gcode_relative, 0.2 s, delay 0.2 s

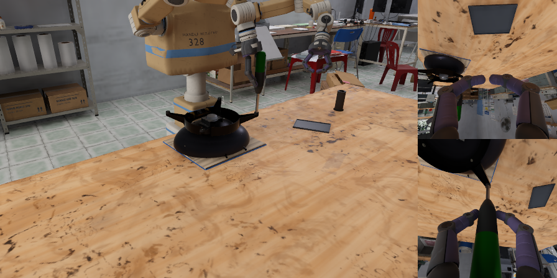R 518 -86 242, 31 8 -95, -25 97 0, 26, tips 0 -22 146, 0 21 146. L 519 243 222, 32 -56 -76, 87 50 0, 5, tips 0 11 130, 0 -11 130. Base. Camera 1287 -881 542, -72 54 -43, 60 80 0

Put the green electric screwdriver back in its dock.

T1 G91 G1 X0.0 Y0.0 Z0.0 A0.0 B0.0 C0.0 S11.6
T2 G91 G1 X0.0 Y0.0 Z0.0 A0.0 B0.0 C0.0 S5.5
